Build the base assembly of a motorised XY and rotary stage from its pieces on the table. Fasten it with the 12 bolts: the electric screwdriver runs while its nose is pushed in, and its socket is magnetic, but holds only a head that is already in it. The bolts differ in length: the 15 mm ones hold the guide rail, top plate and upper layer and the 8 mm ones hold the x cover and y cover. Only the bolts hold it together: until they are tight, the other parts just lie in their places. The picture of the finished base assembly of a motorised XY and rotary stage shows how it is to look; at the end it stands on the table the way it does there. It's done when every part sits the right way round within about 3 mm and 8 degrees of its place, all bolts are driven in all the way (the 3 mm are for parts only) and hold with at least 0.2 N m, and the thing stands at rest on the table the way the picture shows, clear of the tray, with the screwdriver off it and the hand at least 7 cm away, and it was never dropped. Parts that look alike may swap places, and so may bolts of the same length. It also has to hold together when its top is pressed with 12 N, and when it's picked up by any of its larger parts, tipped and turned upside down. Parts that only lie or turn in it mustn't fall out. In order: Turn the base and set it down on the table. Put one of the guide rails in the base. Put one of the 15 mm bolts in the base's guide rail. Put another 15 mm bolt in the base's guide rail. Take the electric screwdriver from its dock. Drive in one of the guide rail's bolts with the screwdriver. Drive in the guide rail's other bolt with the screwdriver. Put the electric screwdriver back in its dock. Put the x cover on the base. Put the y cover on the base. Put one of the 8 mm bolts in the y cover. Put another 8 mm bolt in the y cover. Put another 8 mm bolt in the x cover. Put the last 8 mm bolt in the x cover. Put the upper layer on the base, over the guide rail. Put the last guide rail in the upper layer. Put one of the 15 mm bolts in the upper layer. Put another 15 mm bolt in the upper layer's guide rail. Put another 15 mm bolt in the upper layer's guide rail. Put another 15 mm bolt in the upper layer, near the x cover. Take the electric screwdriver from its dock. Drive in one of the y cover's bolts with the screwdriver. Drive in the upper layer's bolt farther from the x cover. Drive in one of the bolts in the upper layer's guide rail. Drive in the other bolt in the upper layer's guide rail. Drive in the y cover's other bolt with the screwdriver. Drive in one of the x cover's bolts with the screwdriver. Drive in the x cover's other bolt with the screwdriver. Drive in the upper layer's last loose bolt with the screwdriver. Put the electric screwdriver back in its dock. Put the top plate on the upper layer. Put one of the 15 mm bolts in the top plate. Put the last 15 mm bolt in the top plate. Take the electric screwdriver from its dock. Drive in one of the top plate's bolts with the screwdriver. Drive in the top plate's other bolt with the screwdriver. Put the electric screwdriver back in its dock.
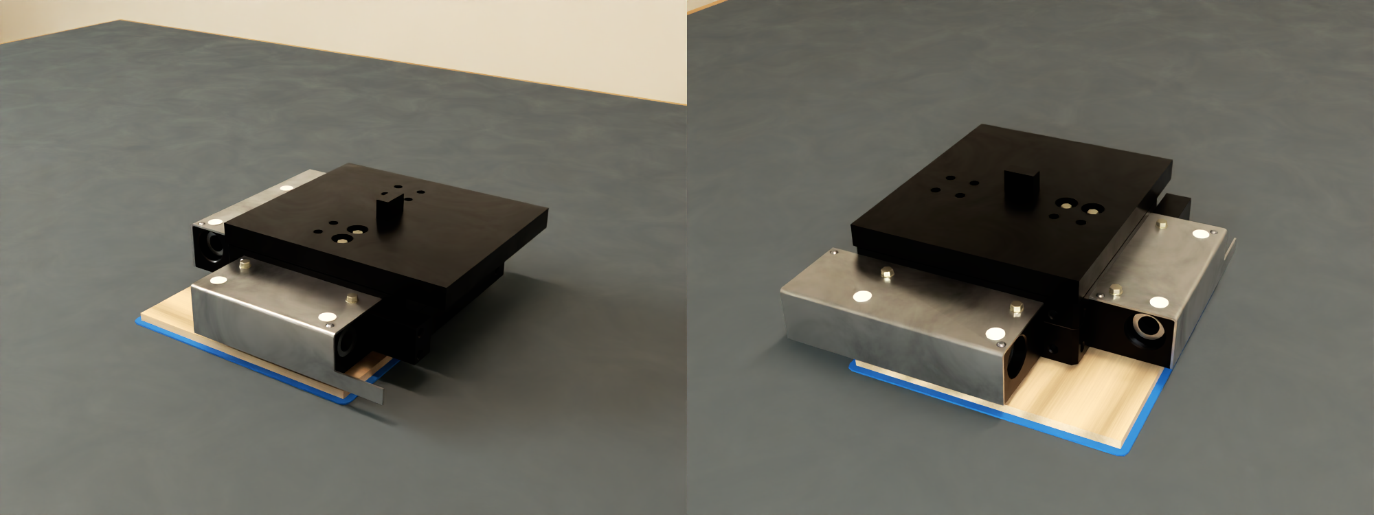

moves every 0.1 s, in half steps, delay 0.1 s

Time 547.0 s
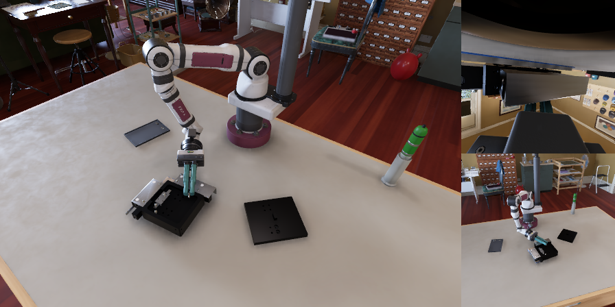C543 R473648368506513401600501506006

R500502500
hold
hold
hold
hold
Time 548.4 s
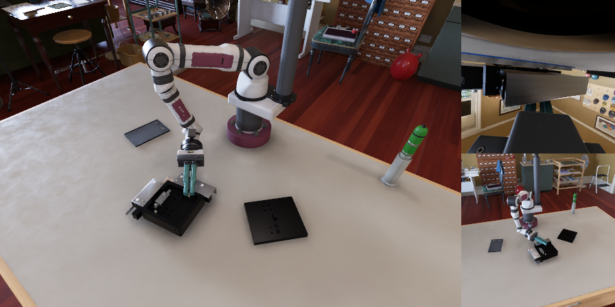C543 R473648368506513401600501506006

hold
hold
R502498499502500499500
R502494499503500497500
hold
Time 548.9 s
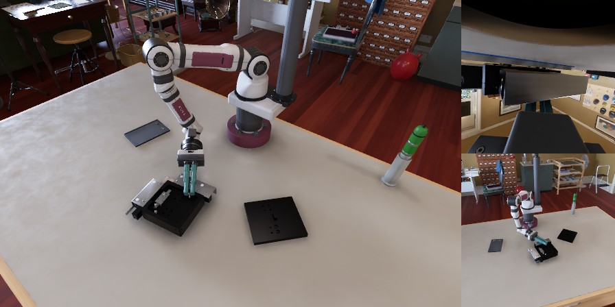C543 R473648368506514401600500506006

hold
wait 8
R500502500
hold
R500502500
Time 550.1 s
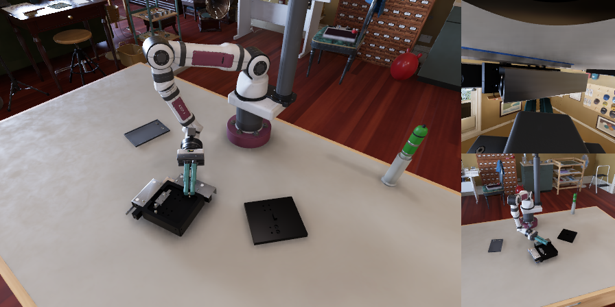C543 R474648368506514401600500506006

R500502500
hold
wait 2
R500502500
hold
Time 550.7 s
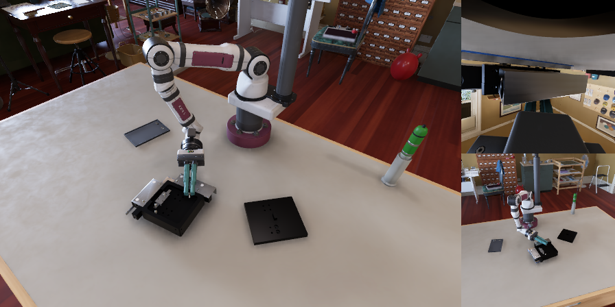C543 R474648368506514401600500506006

R500500500
hold
hold
hold
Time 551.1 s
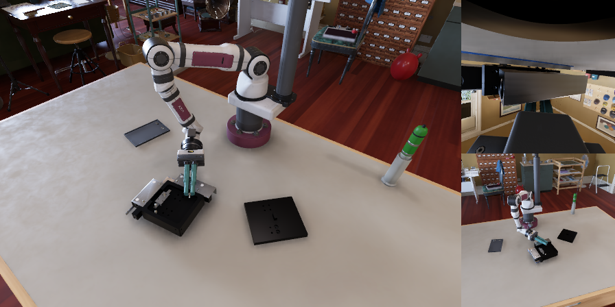C543 R474648368506514401600500506006

R500502500
hold
hold
hold
